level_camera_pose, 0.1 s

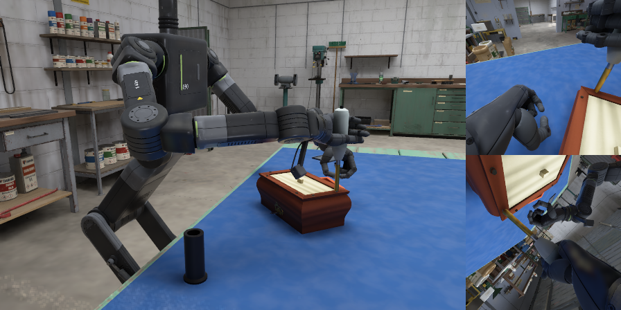R 315 164 832, 100 8 0, -1 19 98, 0, tips 18 67 115, 21 78 126, 4 42 122, -12 59 120, -28 65 109. L 302 315 975, -18 86 -48, -93 0 36, 2, tips 17 -35 106, 18 -59 108, 7 -44 74, -10 -41 66, -21 -39 60. Base. Camera 401, 0 24 97, 100 1 0
R579541458600508500499519598000t500500500i500500500m500500500r500500500l500500500 L576579494482586452407500536002t500500500i500500500m500500500r500500500l500500500 B500500500

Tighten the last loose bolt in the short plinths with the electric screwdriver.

R579541458600509500499519598000t502518488i500495500m501494497l501500500 L576579494482586452407500536001m500500499r500500499l499499499
